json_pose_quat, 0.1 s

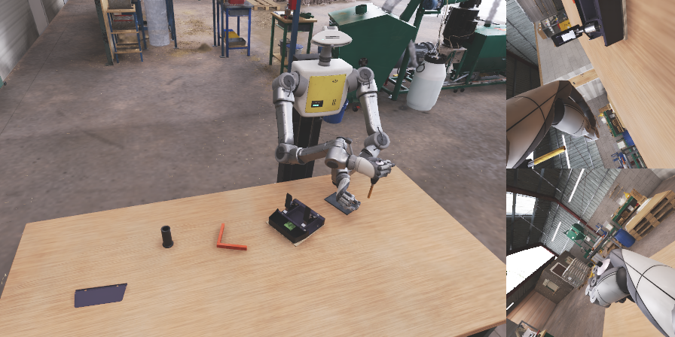R 781 -6 1138, 7 100 1, 100 -7 3, 0, tips 22 62 116, 21 39 76, 6 37 75, -10 34 69. L 759 -100 896, 88 41 -24, -43 90 -3, 0, tips 19 -44 122, 20 -56 122, 7 -49 68, -11 -46 61. Base. Camera 1684 -879 1892, -78 24 -58, 27 96 4
{"right": {"position": [0.781, -0.006, 1.138], "rotation": [0.478, -0.507, -0.487, -0.526], "gripper": 0.000, "thumb": [0.022, 0.062, 0.116], "index": [0.021, 0.039, 0.076], "middle": [0.006, 0.037, 0.075], "ring": [-0.010, 0.034, 0.069]}, "left": {"position": [0.759, -0.100, 0.896], "rotation": [0.602, -0.180, 0.768, 0.124], "gripper": 0.000, "thumb": [0.019, -0.044, 0.122], "index": [0.020, -0.056, 0.122], "middle": [0.007, -0.049, 0.068], "ring": [-0.011, -0.046, 0.061]}, "base": [0.000, 0.000, 0.000]}

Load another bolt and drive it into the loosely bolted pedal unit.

{"right": {"position": [0.770, -0.015, 1.126], "rotation": [0.498, -0.489, -0.505, -0.507], "thumb": [0.023, 0.069, 0.112], "index": [0.021, 0.047, 0.061], "middle": [0.006, 0.046, 0.063], "ring": [-0.011, 0.044, 0.059]}, "left": {"position": [0.760, -0.101, 0.897], "rotation": [0.608, -0.160, 0.771, 0.106], "gripper": 0.001, "thumb": [0.018, -0.048, 0.120], "index": [0.020, -0.052, 0.121], "middle": [0.007, -0.048, 0.068], "ring": [-0.011, -0.046, 0.060]}}
